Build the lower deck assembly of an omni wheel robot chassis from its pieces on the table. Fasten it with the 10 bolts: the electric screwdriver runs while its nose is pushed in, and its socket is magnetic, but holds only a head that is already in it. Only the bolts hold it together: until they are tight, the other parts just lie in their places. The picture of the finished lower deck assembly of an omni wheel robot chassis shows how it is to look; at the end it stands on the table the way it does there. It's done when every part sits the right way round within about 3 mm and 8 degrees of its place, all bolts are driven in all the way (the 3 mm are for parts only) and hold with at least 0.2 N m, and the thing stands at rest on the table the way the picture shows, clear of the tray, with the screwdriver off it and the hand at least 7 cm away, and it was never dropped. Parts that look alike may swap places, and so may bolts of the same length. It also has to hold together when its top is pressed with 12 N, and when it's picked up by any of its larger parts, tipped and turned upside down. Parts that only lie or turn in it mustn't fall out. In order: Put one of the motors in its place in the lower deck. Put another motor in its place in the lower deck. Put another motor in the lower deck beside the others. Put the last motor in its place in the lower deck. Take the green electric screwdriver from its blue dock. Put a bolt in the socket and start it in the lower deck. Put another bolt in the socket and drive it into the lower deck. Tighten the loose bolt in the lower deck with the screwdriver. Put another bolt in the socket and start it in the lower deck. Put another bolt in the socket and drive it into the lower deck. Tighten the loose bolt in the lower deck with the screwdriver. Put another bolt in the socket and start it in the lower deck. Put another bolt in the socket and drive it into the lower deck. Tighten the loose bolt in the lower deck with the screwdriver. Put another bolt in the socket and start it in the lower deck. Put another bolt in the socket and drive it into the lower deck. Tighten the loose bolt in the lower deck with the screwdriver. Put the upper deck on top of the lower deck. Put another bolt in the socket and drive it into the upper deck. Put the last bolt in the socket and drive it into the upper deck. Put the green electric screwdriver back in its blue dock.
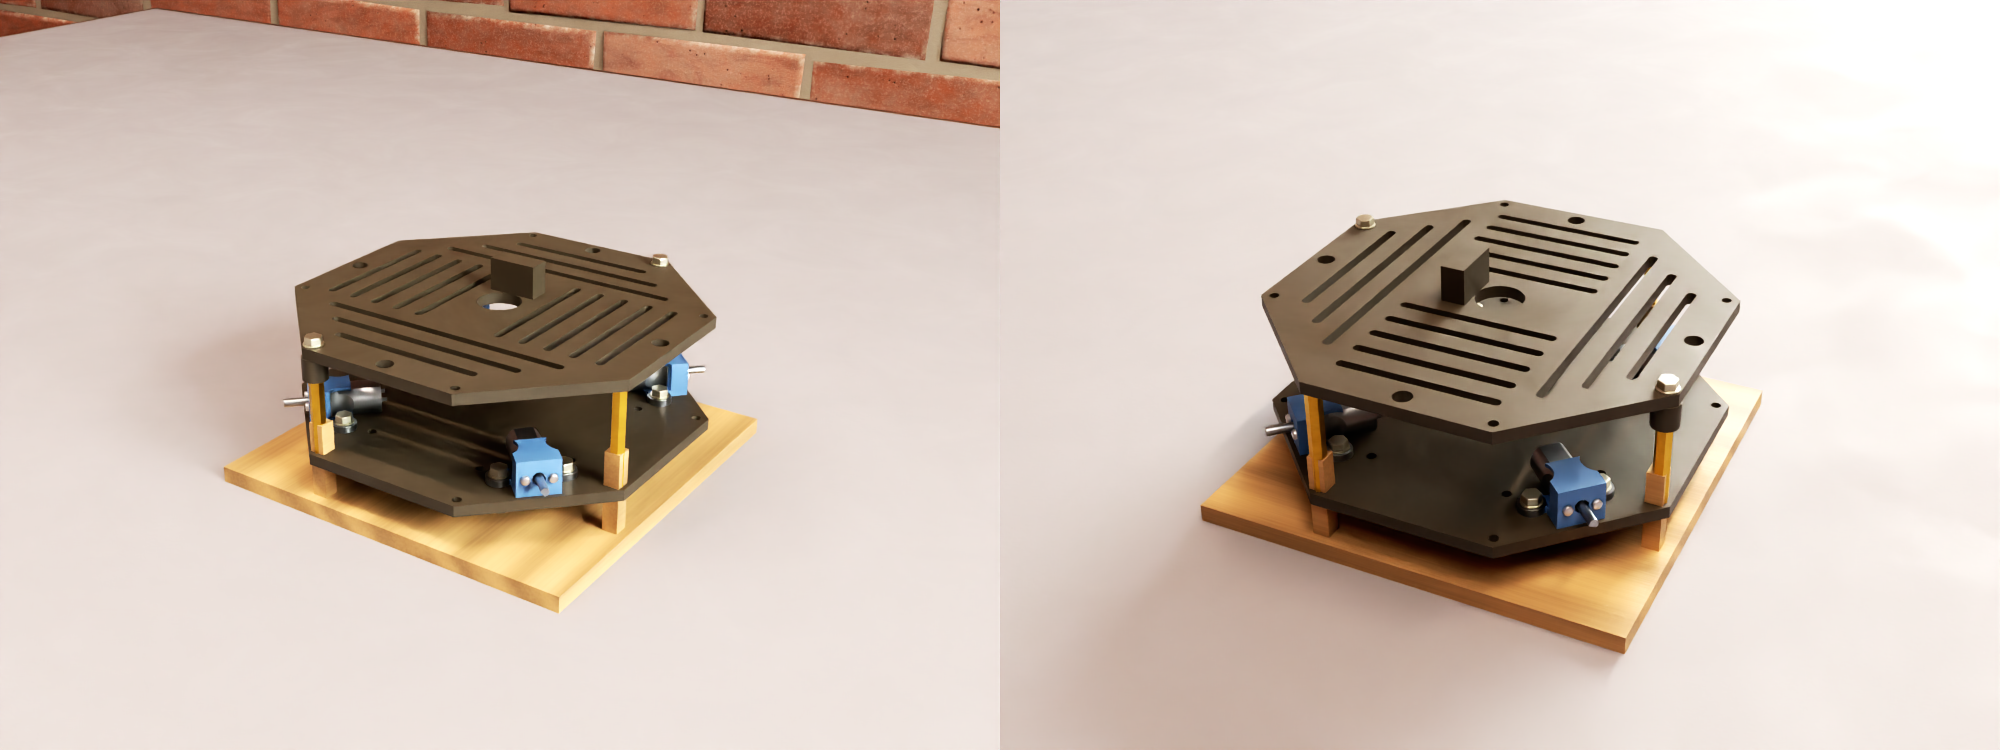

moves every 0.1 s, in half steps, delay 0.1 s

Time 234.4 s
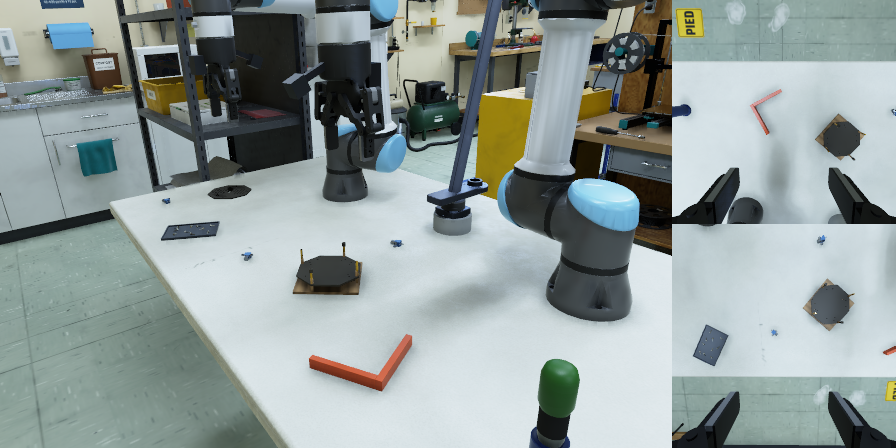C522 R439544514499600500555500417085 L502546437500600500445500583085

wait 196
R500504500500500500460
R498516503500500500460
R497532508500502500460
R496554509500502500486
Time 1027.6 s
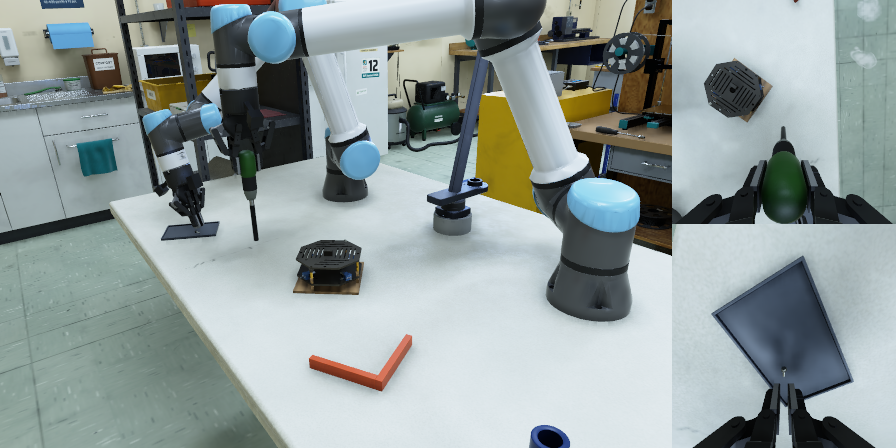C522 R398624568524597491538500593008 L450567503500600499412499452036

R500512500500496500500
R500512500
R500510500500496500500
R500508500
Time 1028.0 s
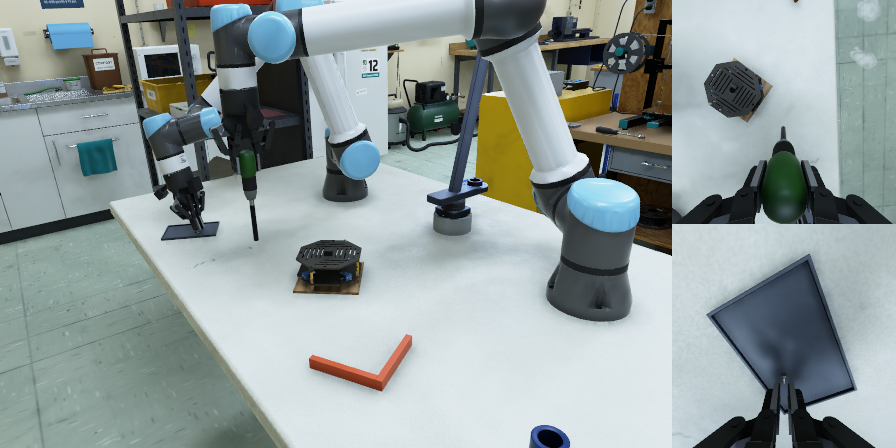C522 R398626568524597491536500593008 L450567503500600499412499452036

R500510500
R500508500
R500506500
R500500500
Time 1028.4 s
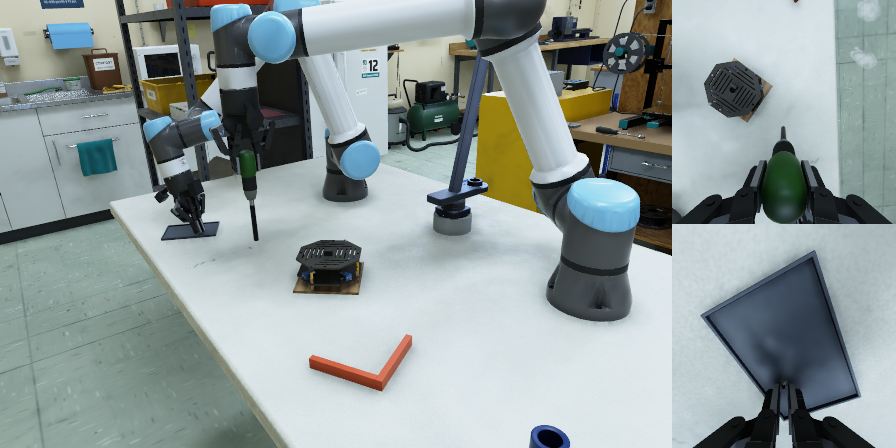C522 R398628568524597491535500594008 L450567503500600499412499452036

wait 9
R500502500
hold
R500502500500500500495
hold
hold
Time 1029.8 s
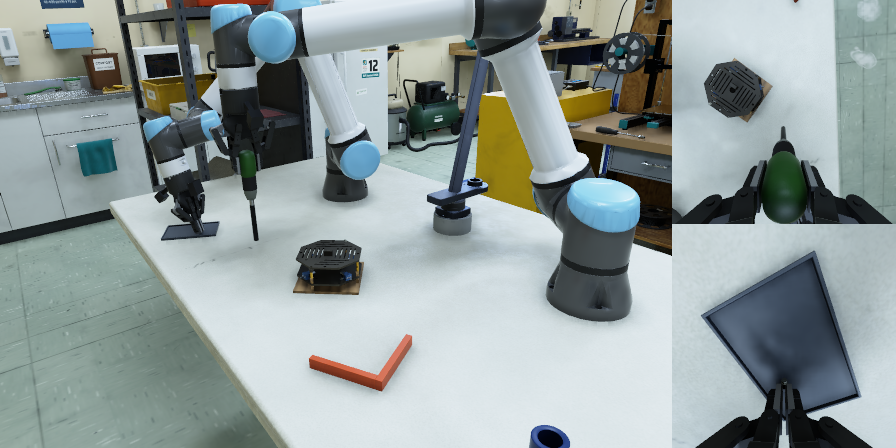C522 R398628568524597491535500594002 L450567503500600499412499452036

hold
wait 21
R500492500
R500478500
R502470497500508503500
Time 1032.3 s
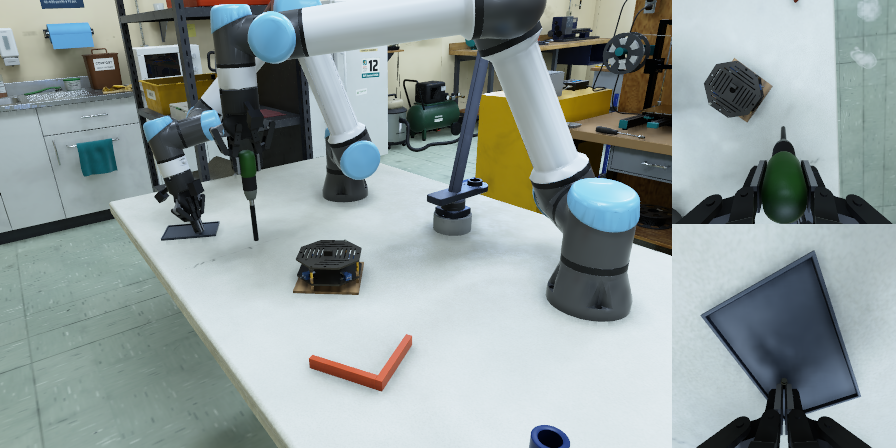C522 R398626568524597491535500594002 L450567503500600499412499452036

R502472494500520503500
R502478490500534503500
R505486486502548504500
R507492483504556505500
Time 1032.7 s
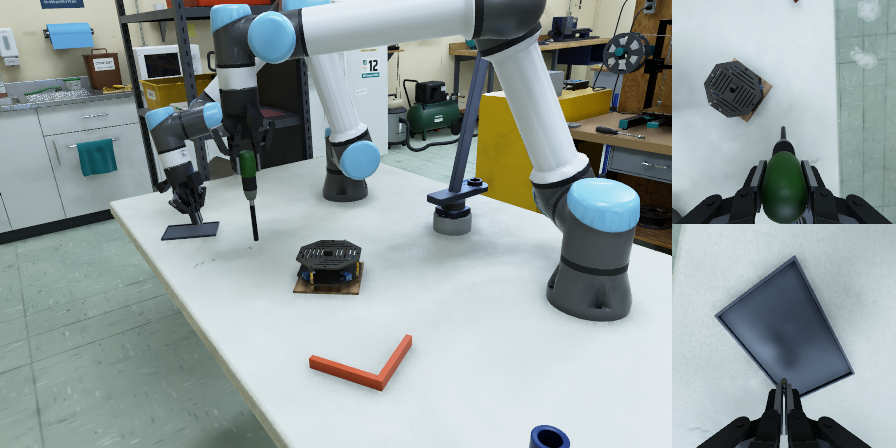C522 R399621567519597488553500585002 L450567503500600499412499452036

R507492483504560505500
R507492483505560503500
R507492483505558503500
R507492483507560505500
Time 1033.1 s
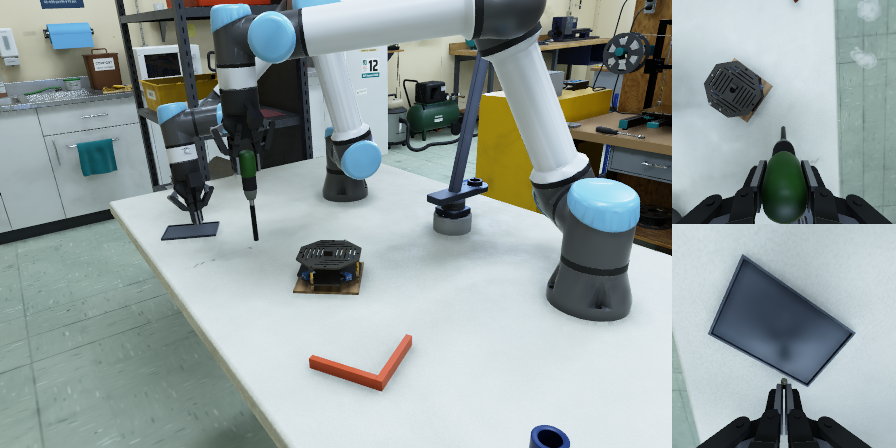C522 R400619563510598484585500553002 L450567503500600499412499452036

R505492482508560503500
R507492483506560502500
R506492485506560502500
R507492483507560500500
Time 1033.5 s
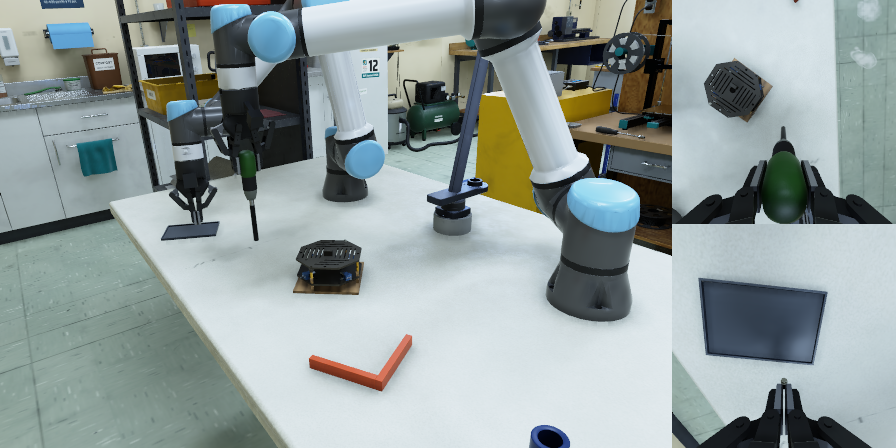C522 R402617559500599486600501509002 L450567503500600499412499452036

R507492483508560499500
R507492483506560499500
R507492486506560499500
R507492486507560497500
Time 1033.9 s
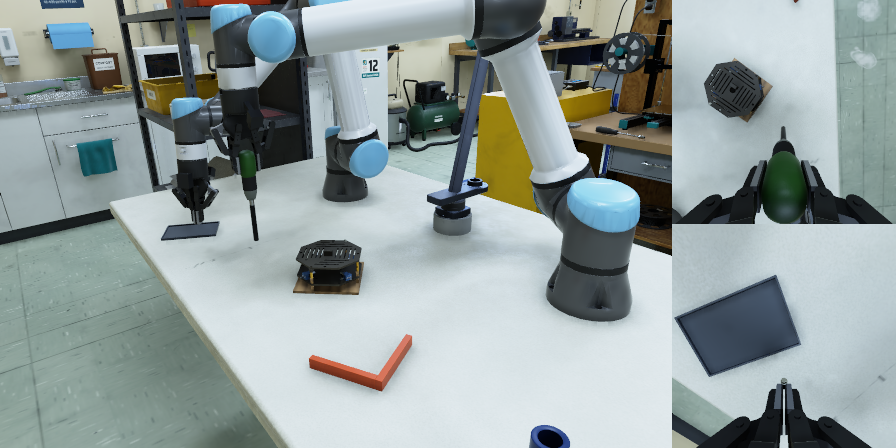C522 R403615555496600492593501463002 L450567503500600499412499452036

R507492483506560495500
R509494480508558491500
R514496473511558488500
R518498464514554483500
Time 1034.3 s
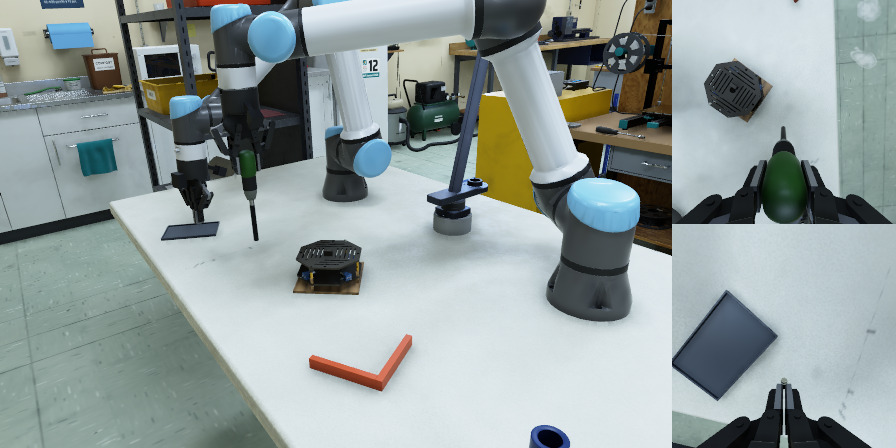C522 R405614551498600500567501426002 L450567503500600499412499452036

R523500453515550474500
R527500443518546464500
R532502437516540455500
R535504432514534451500
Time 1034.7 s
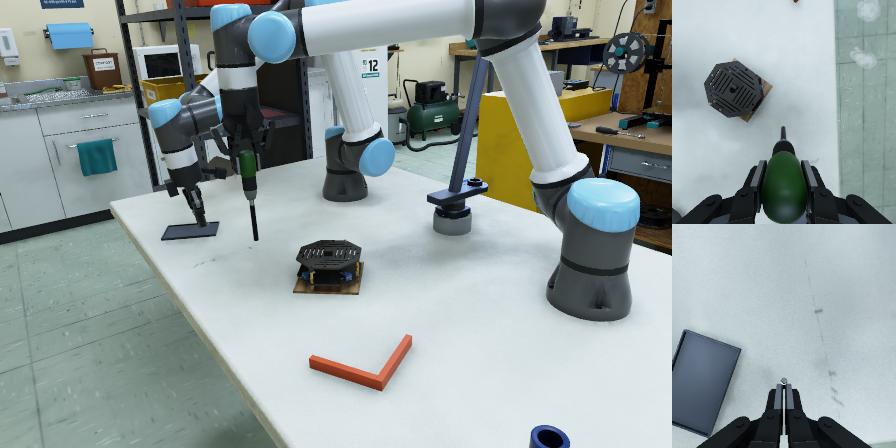C522 R411614540521597509536501407002 L450567503500600499412499452036

R536506427512530448500
R537508426510528444500
R535508425507528441500
R534506426504528442500
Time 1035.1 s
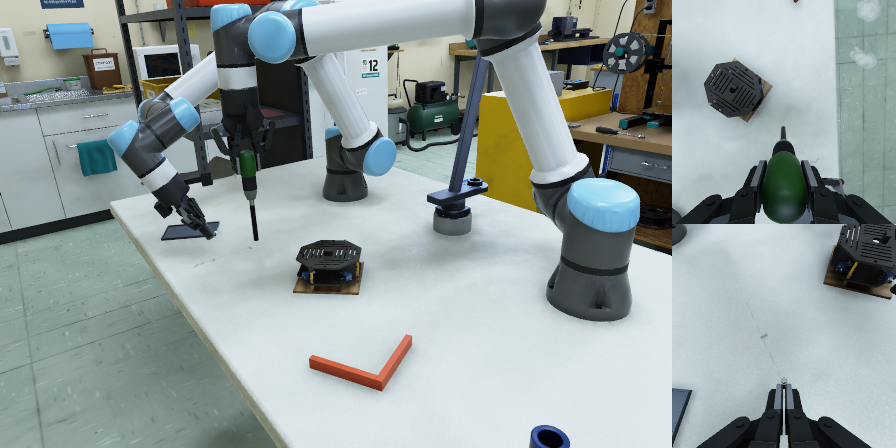C522 R419615524558581509514501401002 L450567503500600499412499452036

R535506425501528442500
R545506432497526449500
R558504441495524458500
R571502454496516471500
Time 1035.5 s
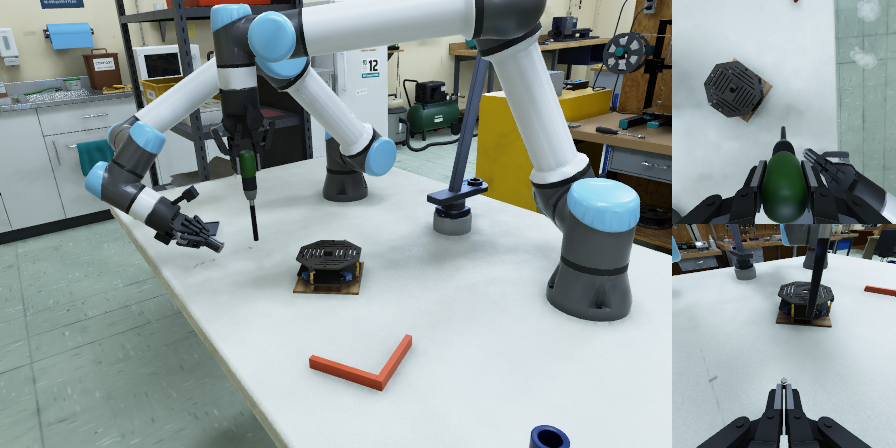C522 R429616509585553496495501400002 L450567503500600499412499452036

R579502474496508485500
R570502488
R548500494
R527498499
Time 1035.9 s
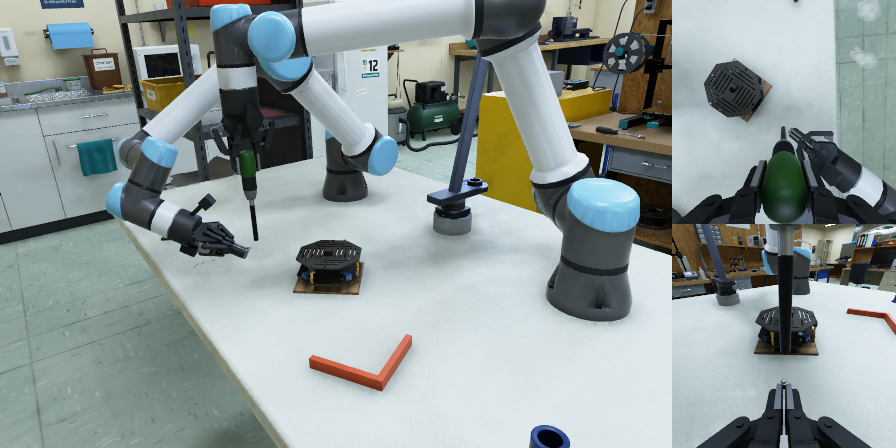C522 R444617503589544491490500401002 L450567503500600499412499452036

hold
hold
hold
hold
hold
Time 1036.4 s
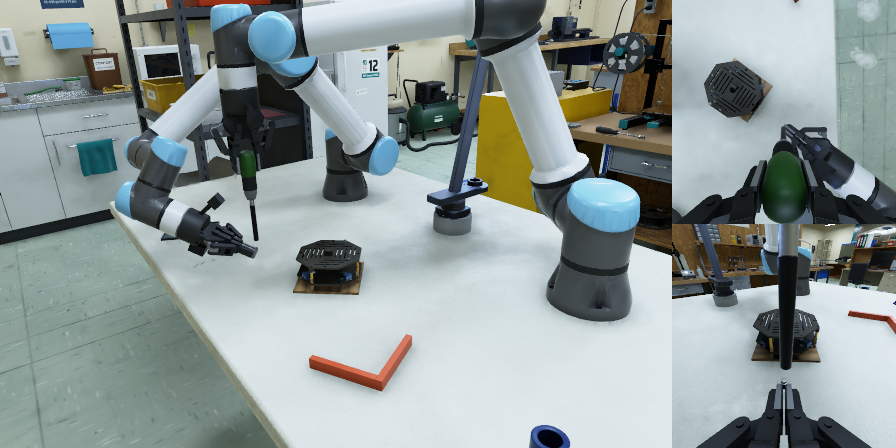C522 R446617503589544491490500401002 L450567503500600499412499452036

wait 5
R501500498
hold
R500500500
L499504502
L498510503
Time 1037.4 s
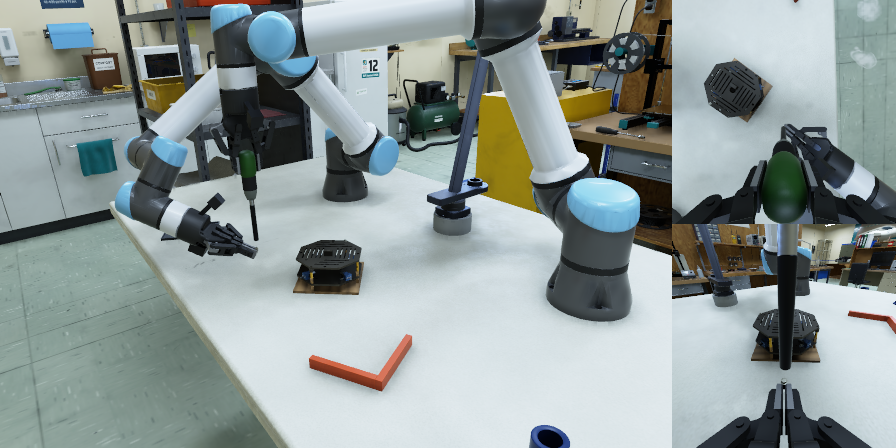C522 R446617503589544491490500401002 L450568503500600499412499452036

L498514503
L500514500
L501512498
L500508500
